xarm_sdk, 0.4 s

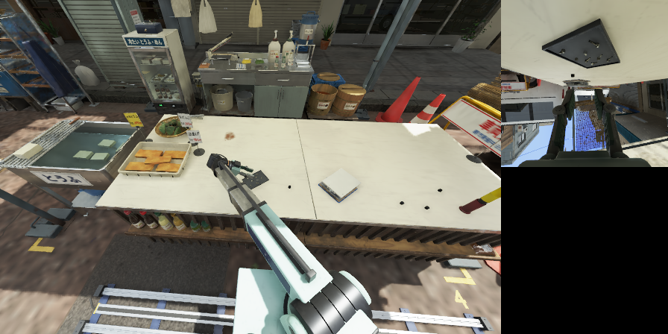R 670 210 87, 10 -86 -50, 99 11 0, 34. Base. Head 3 48. Camera 33 175 858, 67 4 -75, 6 -100 0
arm.set_servo_cartesian([669.9, 210.1, 87.5, -179.8, 60.3, 96.8])
arm.set_gripper_position(301)
base.move(0.0, 0.0, 0.0)
head.move(3.4, 48.2)

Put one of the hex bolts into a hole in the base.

arm.set_servo_cartesian([673.6, 209.3, 47.1, -179.6, 60.4, 101.7])
arm.set_gripper_position(307)
base.move(0.1, -0.3, 0.0)
